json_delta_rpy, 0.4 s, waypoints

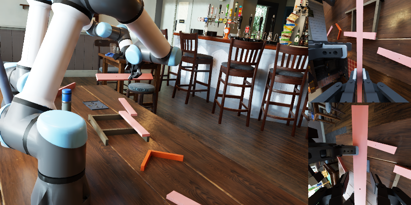R 542 177 990, -1 70 -71, -1 -71 -70, 50. L 599 227 978, 0 -71 -71, 0 71 -71, 10. Camera -118 -1096 1239, 52 81 -27, 85 -52 10

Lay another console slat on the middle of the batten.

{"right": {"position": {"x": 0.6, "y": 12.2, "z": -6.3}, "rotation": {"roll": 0.4, "pitch": -0.6, "yaw": 0.0}}, "left": {"position": {"x": 0.0, "y": 0.0, "z": 0.3}, "rotation": {"roll": -0.1, "pitch": 0.1, "yaw": 0.0}, "grip": 0.00}}
